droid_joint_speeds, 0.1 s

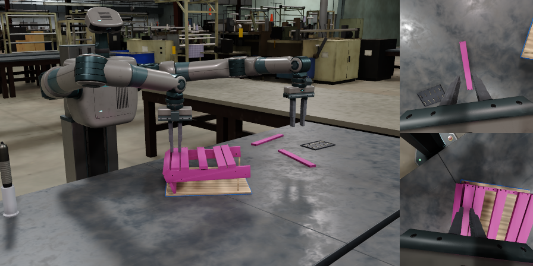R joints 103 10 -103 106 -79 76 -48, 500 50 118, -2 1 -100, 63 77 -1, 18. L joints 98 54 -94 57 92 -95 -19, 685 591 163, 0 0 -100, -36 -93 0, 38. Torso joints 604. Base. Camera 1748 -940 582, -72 65 -24, 67 74 -1

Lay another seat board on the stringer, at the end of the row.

[-0.05, 0.24, -0.02, -0.26, 0.00, 0.08, -0.49, 0.95, 0.00, 0.00, 0.00, 0.00, 0.00, 0.00, 0.00, 0.70, 0.000, 0.000, 0.000, 0.00]
